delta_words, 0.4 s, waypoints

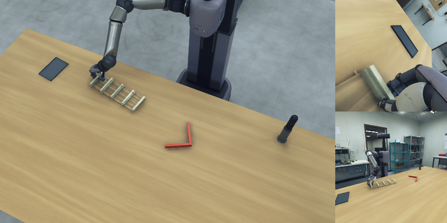R -403 1532 1180, 0 100 0, -92 0 40, 5, tips 13 31 104, 18 49 105, 3 48 105, -11 46 102. Base. Camera 1552, -1 85 53, 100 1 0

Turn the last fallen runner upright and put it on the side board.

R down 1 tipright 1 open 9t500496500i500505500m500505500r500505500 B500500500
